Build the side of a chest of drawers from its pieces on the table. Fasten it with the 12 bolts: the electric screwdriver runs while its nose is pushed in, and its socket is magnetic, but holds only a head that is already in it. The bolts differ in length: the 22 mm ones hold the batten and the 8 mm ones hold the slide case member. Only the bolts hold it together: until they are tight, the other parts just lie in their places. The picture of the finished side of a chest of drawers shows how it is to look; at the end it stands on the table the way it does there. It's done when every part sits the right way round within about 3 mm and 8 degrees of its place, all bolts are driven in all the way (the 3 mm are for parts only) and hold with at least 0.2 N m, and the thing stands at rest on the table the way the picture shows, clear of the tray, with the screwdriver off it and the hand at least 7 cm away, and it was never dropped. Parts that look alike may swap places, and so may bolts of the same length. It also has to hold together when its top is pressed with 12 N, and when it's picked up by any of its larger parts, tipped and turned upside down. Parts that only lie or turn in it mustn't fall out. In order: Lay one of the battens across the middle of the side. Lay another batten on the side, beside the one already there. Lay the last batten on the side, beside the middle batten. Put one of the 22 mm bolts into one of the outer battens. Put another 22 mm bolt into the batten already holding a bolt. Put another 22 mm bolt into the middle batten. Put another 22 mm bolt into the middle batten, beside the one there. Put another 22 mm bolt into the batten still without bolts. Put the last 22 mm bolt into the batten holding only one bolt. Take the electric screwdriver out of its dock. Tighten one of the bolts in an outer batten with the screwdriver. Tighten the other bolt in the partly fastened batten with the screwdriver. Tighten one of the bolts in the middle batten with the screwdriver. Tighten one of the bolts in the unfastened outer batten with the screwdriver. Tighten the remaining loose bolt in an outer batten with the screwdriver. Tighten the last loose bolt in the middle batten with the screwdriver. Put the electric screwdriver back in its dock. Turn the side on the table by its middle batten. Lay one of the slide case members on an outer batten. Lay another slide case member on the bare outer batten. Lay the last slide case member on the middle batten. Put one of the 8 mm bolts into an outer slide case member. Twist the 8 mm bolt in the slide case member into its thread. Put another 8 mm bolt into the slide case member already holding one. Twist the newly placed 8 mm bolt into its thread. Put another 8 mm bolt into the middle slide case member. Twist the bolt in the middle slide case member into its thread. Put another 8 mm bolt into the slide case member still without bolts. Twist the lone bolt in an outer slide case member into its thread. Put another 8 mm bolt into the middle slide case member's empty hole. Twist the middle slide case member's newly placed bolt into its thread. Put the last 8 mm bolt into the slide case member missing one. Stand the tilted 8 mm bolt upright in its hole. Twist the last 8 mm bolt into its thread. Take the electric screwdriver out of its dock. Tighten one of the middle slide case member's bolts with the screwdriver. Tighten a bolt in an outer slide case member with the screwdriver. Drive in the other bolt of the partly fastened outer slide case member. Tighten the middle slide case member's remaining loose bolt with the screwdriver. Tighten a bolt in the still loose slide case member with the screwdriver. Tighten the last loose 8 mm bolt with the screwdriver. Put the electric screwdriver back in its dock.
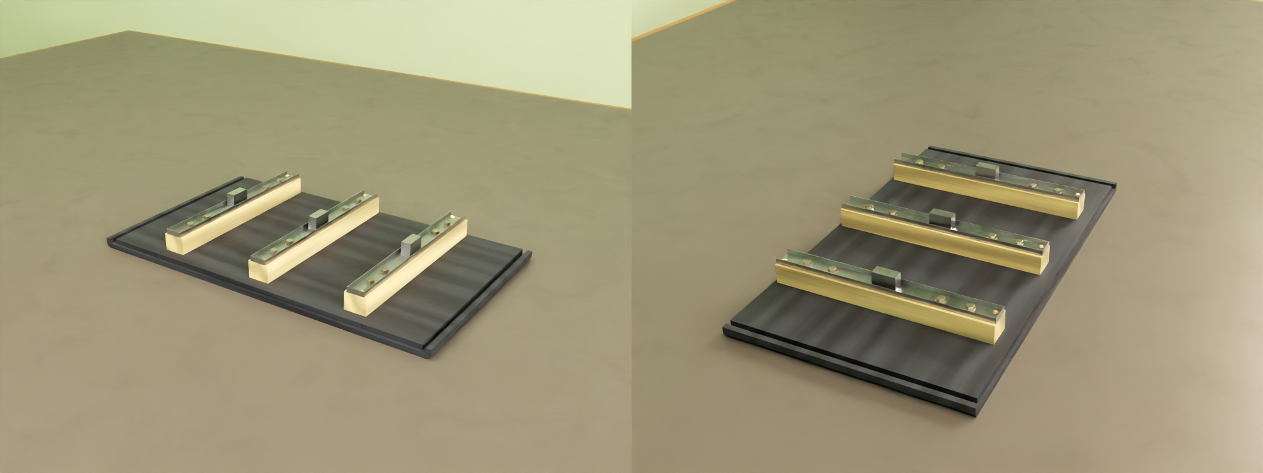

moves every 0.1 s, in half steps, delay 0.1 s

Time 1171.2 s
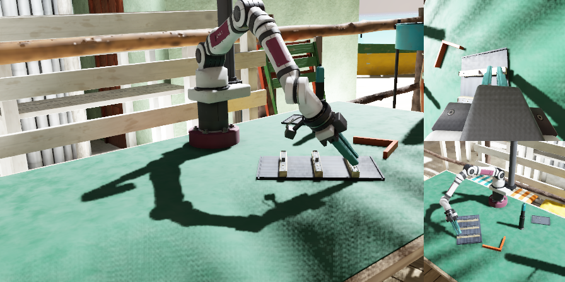C515 R586587512559577525483542411010

R500502500444418506500
R500502500447416508500
R500500500449414510500
R500500500453412511500
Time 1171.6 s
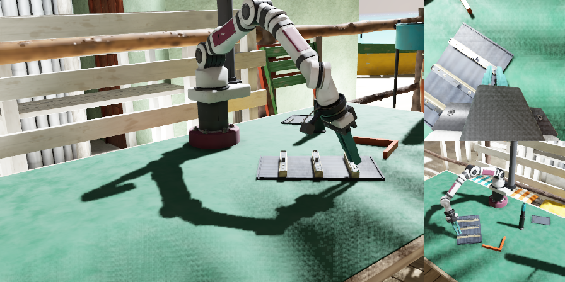C515 R586587512539589522542504409010

R500500502457410513500
R500502502462408516500
R500502500464408518500
R500502500468412518500
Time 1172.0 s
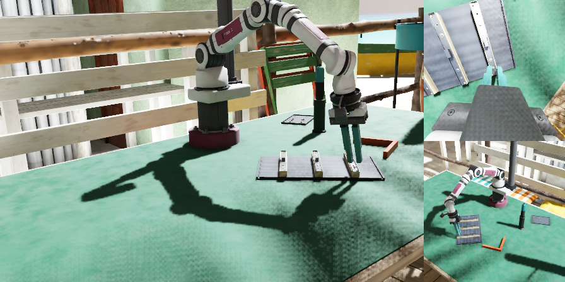C515 R585588512518598512590489458010

R498502502476418519500
R498504502482436516500
R500508500489460511500
R502508500495480507500
